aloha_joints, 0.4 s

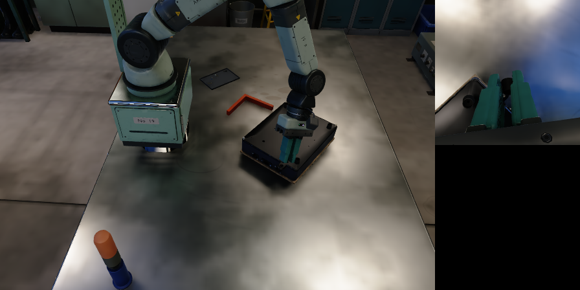R joints 8 47 -2 110 -46 35 -82, 417 -200 119, -13 -43 -89, -89 -34 29, 14. Camera 266 -872 831, -5 70 -71, 100 7 -1
[0.134, 0.819, -0.041, 1.927, -0.799, 0.618, -1.438, 0.15]

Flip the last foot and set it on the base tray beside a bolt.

[0.286, 0.762, 0.156, 2.023, -0.730, 0.576, -1.712, 0.13]
